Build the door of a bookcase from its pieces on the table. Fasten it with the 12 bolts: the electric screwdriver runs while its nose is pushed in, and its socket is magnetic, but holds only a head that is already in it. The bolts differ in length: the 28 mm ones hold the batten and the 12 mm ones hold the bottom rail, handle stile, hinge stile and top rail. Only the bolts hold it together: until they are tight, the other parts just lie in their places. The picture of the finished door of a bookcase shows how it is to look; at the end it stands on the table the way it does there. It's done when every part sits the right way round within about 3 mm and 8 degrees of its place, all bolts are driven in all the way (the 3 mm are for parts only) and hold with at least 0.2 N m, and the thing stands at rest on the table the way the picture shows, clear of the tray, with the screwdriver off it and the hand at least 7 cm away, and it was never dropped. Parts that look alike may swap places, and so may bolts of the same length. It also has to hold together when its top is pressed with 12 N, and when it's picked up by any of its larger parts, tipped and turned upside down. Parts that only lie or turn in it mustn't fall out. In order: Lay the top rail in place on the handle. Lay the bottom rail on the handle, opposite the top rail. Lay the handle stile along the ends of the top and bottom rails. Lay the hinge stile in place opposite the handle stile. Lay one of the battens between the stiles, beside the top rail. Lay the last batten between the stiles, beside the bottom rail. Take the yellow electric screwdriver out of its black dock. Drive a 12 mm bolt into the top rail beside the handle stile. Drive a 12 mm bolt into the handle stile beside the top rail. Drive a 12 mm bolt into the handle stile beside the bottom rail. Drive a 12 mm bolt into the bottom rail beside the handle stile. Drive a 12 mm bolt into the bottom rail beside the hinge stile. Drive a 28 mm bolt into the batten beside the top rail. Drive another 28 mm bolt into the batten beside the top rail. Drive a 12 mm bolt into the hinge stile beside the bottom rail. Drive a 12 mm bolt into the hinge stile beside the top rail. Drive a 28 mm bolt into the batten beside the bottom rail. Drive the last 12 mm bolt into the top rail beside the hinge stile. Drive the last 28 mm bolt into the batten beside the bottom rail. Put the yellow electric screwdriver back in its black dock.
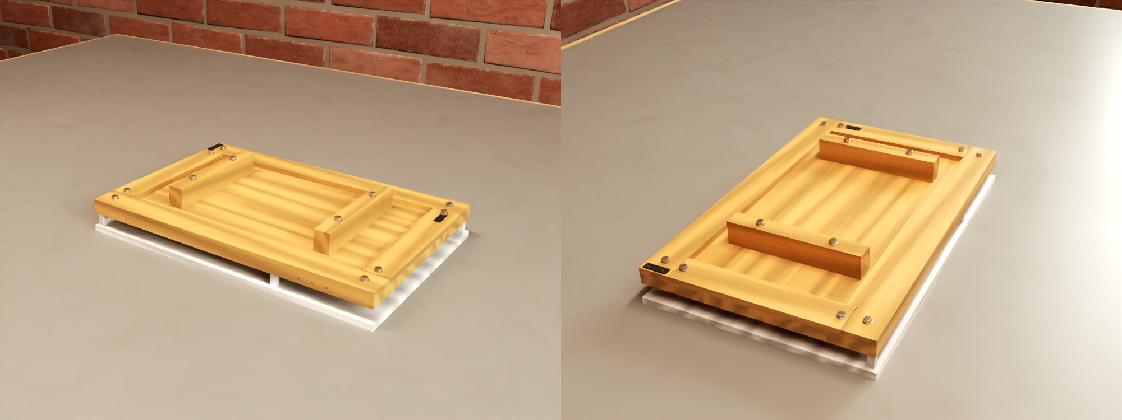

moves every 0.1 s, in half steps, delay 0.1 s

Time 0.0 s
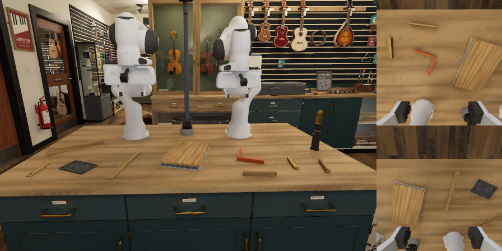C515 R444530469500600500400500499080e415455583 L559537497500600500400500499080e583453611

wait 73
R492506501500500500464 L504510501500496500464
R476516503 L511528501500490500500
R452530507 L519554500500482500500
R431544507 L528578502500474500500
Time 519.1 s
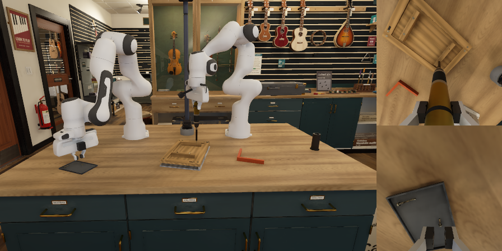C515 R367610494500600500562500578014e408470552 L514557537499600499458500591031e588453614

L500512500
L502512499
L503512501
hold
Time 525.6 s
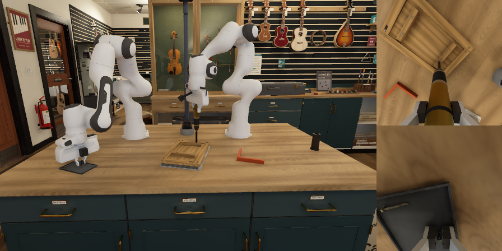C515 R369617492500600500557500582008e407475547 L514560537499600500458500591031e587453613

L503500501500486500500
L503468501
R500500500500500500492 L501444502
L500452500
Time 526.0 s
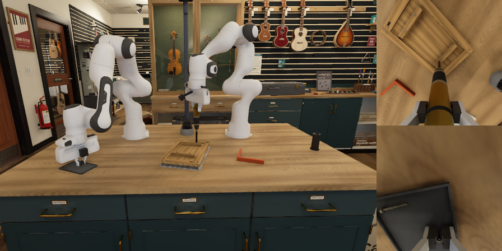C515 R369617492500600500557500582008e407475547 L514556537499600499452500588031e589454616

L500474500
L500490500
hold
hold
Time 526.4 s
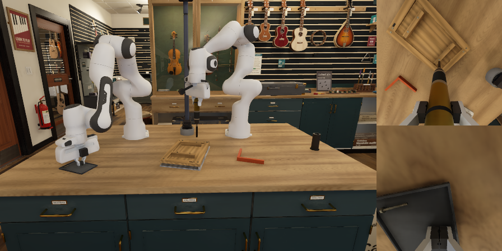C515 R369617493500600500557500582002e407475547 L514551537499600500452500588031e590454618

hold
hold
hold
Re508502498 Le506500494
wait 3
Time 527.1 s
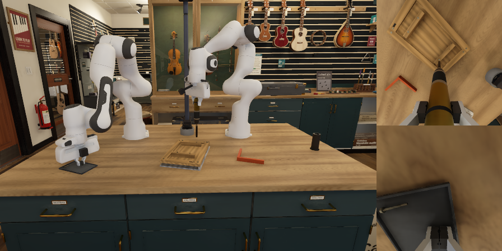C515 R369617493500600500557500582002e408475546 L514551537499600500452500588031e591454617

hold
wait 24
R503492501501498497500 L493496498
R509476501503496495500 L475488495
R525460507505492488500 L453480492
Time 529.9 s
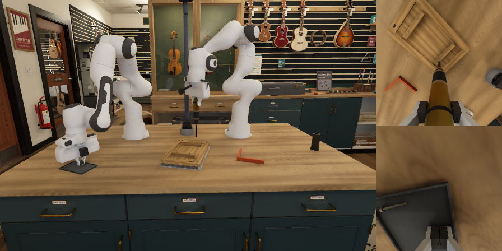C515 R369615493502600501555498583002e408474548 L512550536499600499452500588031e590454616

R550450513507482475500 L433472486500502500500
R572448523509474463500 L418468480
R587448529510470453500 L409466478501504502500
R597452534510468446500 L407464477
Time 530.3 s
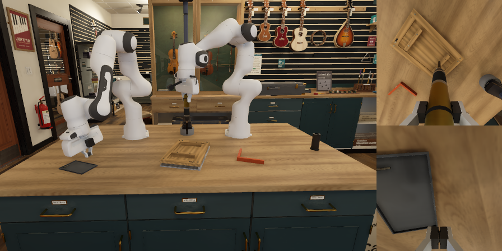C515 R386603498529595510534480592002e406465559 L492543532499600500454500589031e582453605

R603456534507466443500 L405462478
R607460533505468444500 L403462478498504501500
R605462534503470442500 L402462481
R605466534500472439500 L401464479501504502500
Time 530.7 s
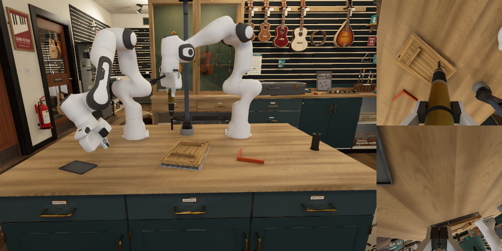C515 R406596504556580521505471595002e405463564 L474536528500600499456501590031e572456592

R606468531497474438500 L403466478
R606470531495478439500 L409468478501502502500
R603468534491480438500 L413466483499502503500
R597470534491484440500 L423474482499502503500
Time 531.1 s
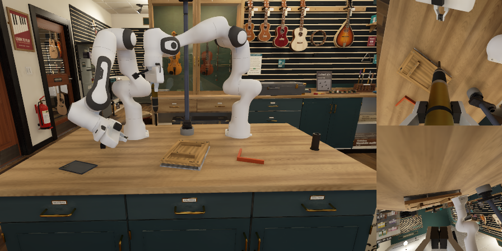C515 R430588512583547531474482595002e405464562 L452528524499600500457500590031e561463579

R587474531491488446500 L442488483
R575478525492492454500 L465502482500502500500
R559484519494496462500 L485508486
R542488514495498472500 L498508492
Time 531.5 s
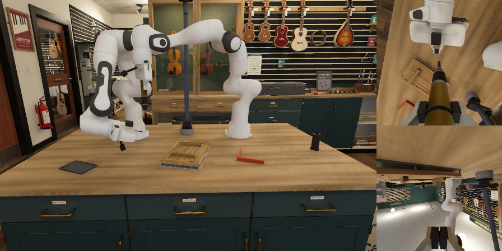C515 R444584517591524534466496594002e405467557 L446529521499600500458500591031e554468573

R524492509498498482500
R512496505
hold
R503500501499500498500
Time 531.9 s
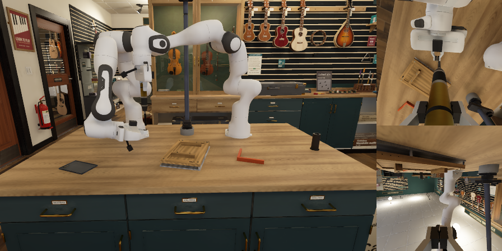C515 R447583518592517535465499594002e404468555 L446529520499600500458500591031e554468573

hold
R500500500
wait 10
L503502495
L507510487
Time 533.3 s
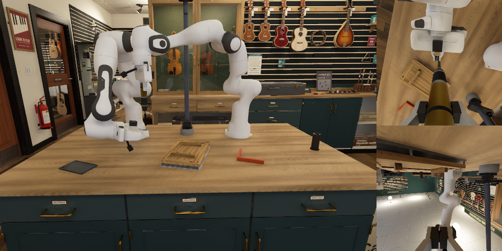C515 R448583518592516535465500594002e404468555 L446529520499600500459500591031e554468573

L508516485
L505514490
L501510497
L500508500
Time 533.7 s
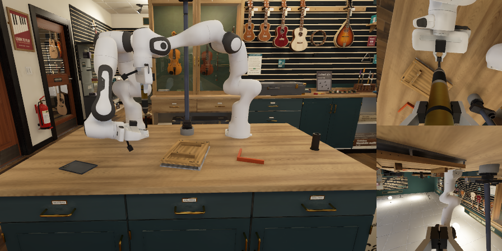C515 R448583518592516535465500594002e404468555 L447532518499600500458500591031e554469573

L500506500
hold
hold
hold
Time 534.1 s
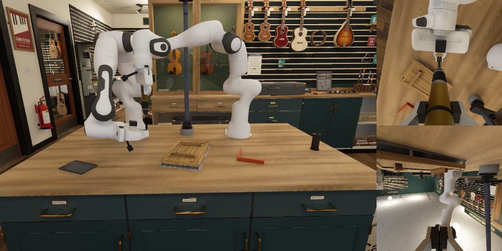C515 R448583518592516535465500593002e404469555 L447533518499600500458500591031e554469572

hold
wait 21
R500500500500500500514 L499496498
hold
hold
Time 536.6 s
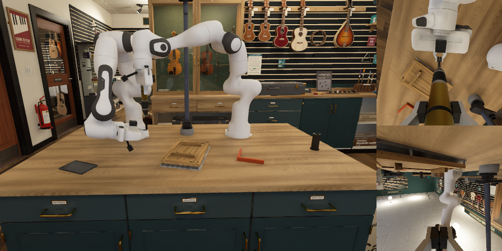C515 R448583518592516535465500594016e404468555 L447533518499600500458500591031e554469572

hold
R496500499 L503498503
R479502492498500501500 L519496507
R458506486490498501500 L535496506
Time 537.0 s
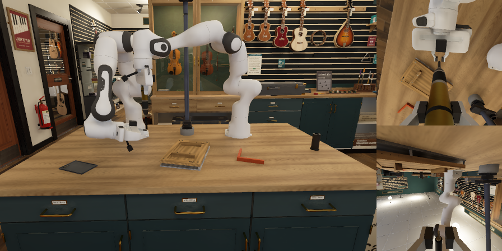C515 R446583518592517535464500593016e404469555 L449533518499600500458500591031e556468573

R444510482468494500500 L548506491
R437512480447488498500 L555524474
R435514479426482498500 L564538457
R432518477414476500493 L569544447
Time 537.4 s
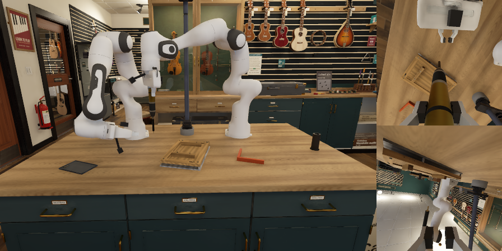C515 R433586513590528534457534584016e401468556 L460538514499600500459500591031e562464576

R433518479412468501500 L570548442
R433518479415464502500 L567550441
R433516479415460504500 L554550445
R433516479418454505500 L538546448
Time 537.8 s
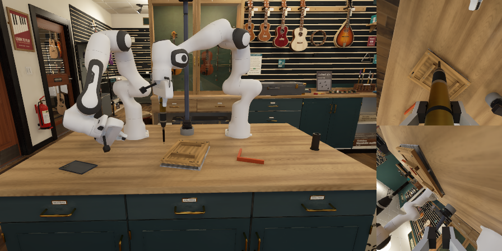C515 R418590509581550530442574533007e399466559 L474549501498600500459500591031e565464573

R432516477420450506500 L520542458
R434518477424446505500 L508532464
R435518479427442506500 L502522474
R435518481429438508500 L499512484
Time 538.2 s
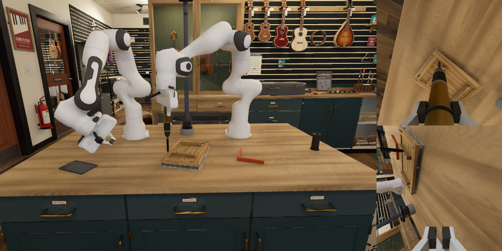C515 R402594504566571525443569455007e398465562 L477557493499600500458500591031e564467567

R435516481434434510500 L496504493
R435516481438432511500 L497500499
R433514481441428512500
R433514481443426514500
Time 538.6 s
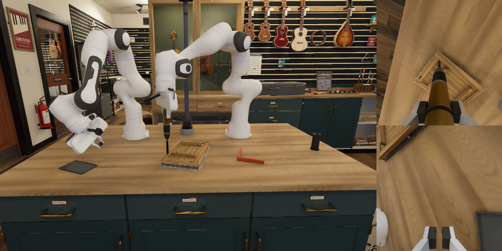C515 R389597500551584519471538412007e396464563 L476557492499600500458500591031e563468566

R435516479449422516500
R433518479453420517500
R435516479460418519500
R433516479462418520500
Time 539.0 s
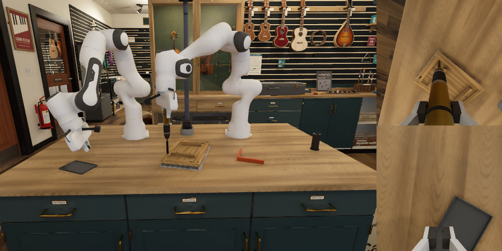C515 R374600496531594512527503404007e394465562 L476557492499600500458500591031e563468567

R433514479467416523500
R431514482472416524500
R440516481478420524500
R447522485484430522500e490516480
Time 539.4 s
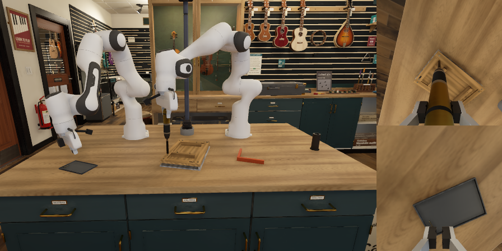C515 R359603491508600503583495444007e391467561 L476557492499600500458500591031e563468567

R462528487489448518500
R474532491493466513500
R489528497
R496520499499496503500
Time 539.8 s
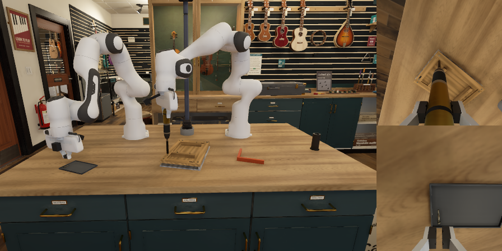C515 R354609490501600500593499464007e388471556 L476557492499600500458500591031e563468567

R502510499
hold
R500500500
hold
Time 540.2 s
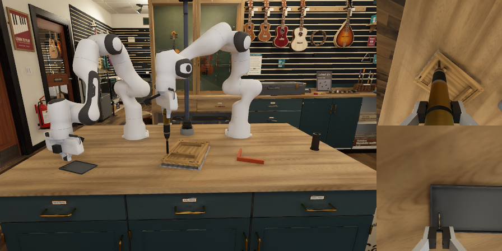C515 R354610490500600500593500464007e388472555 L476557492499600500458500591031e563468567

hold
hold
hold
hold
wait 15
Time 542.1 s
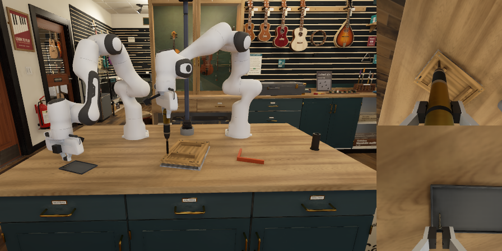C515 R354610490500600500593500464007e388472555 L476557492499600500458500591031e563468567

hold
R498504494500500500504 L500500494
R495512485 L498504482
R493518479 L497508478
R494522481 L497508484
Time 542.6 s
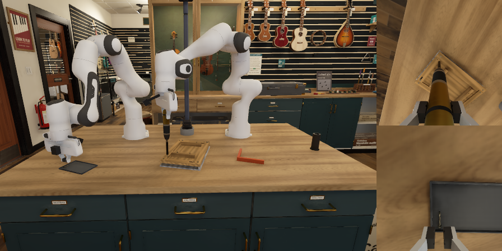C515 R353612487500600500593500464011e387474553 L476559490499600500458500591031e562469564

R495520485 L498506492
R498516494 L499506496
R499510498 L499506498
L502506499
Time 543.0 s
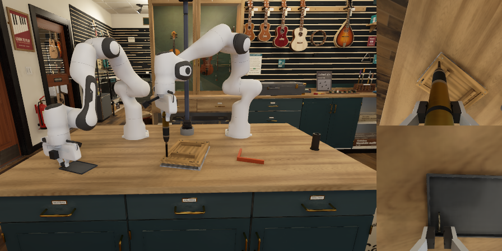C515 R353616485500600500593500464011e386477550 L476560488499600500458500591031e562470563

R504502499
R510498497
R513500496
R515500493
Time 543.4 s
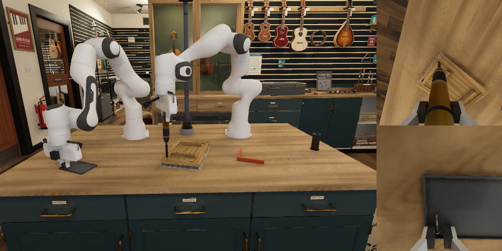C515 R355616485500600500593500464011e386477550 L476560488498600500458500591031e562470563

R511500494
L500504500
R500496500
R500488500
